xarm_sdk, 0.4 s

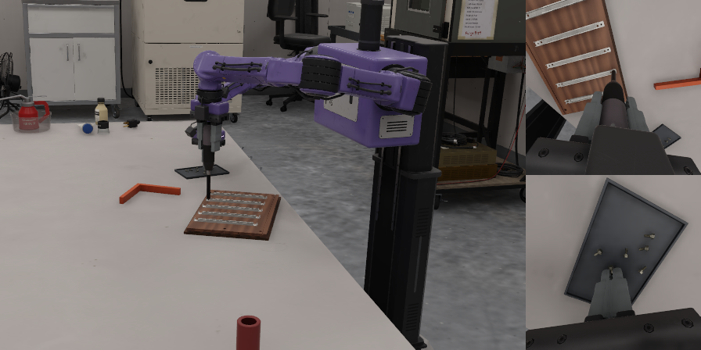R 421 -308 15, 0 -1 -100, 68 -73 1, 2. L 524 0 172, 0 0 -100, 58 -82 0, 32. Base. Camera 1130 1771 667, -38 -88 -29, -92 39 4
right.set_servo_cartesian([420.9, -307.8, 15.1, 179.6, 0.2, 42.8])
right.set_gripper_position(21)
left.set_servo_cartesian([523.6, -0.1, 171.7, -179.9, 0.0, 35.2])
left.set_gripper_position(289)
base.move(0.0, 0.0, 0.0)

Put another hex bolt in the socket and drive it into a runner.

right.set_servo_cartesian([420.1, -308.4, 21.9, 179.6, 0.2, 42.8])
right.set_gripper_position(49)
left.set_servo_cartesian([523.0, 0.4, 170.6, -179.9, 0.0, 35.2])
left.set_gripper_position(198)
